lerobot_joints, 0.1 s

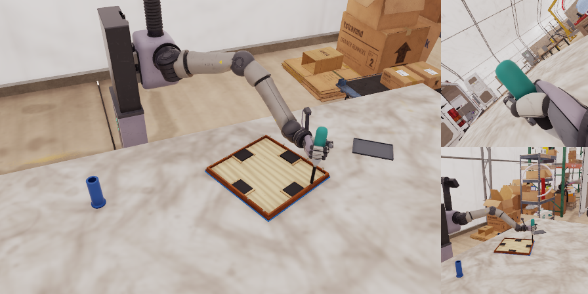R joints 108 34 -42 63 59 48 74, 419 -752 183, 64 -76 10, -76 -64 9, 0, tips 30 49 89, 16 28 65, 4 26 63, -7 23 60. Torso joints 647. Base. Camera -233 -1495 914, 28 74 -61, 94 -35 0
{"j1.pos": 108.3, "j2.pos": 34.4, "j3.pos": -42.0, "j4.pos": 63.2, "j5.pos": 58.9, "j6.pos": 48.3, "j7.pos": 73.6, "grip.pos": 0, "thumb_x.pos": 30.4, "thumb_y.pos": 49.3, "thumb_z.pos": 88.6, "index_x.pos": 16.4, "index_y.pos": 27.9, "index_z.pos": 64.6, "middle_x.pos": 4.1, "middle_y.pos": 25.8, "middle_z.pos": 63.3, "ring_x.pos": -7.4, "ring_y.pos": 22.7, "ring_z.pos": 59.6, "t1.pos": 646.8, "forward.pos": 0.0, "left.pos": 0.0, "turn_left.pos": 0.0}

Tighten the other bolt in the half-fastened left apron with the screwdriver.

{"j1.pos": 107.6, "j2.pos": 34.8, "j3.pos": -41.4, "j4.pos": 62.6, "j5.pos": 59.3, "j6.pos": 48.4, "j7.pos": 73.6, "grip.pos": 0, "thumb_x.pos": 28.1, "thumb_y.pos": 60.9, "thumb_z.pos": 81.6, "index_x.pos": 16.3, "index_y.pos": 35.9, "index_z.pos": 41.7, "middle_x.pos": 3.8, "middle_y.pos": 38.8, "middle_z.pos": 47.3, "ring_x.pos": -8.2, "ring_y.pos": 34.7, "ring_z.pos": 42.6, "t1.pos": 646.5, "forward.pos": 0.1, "left.pos": -0.1, "turn_left.pos": 0.0}
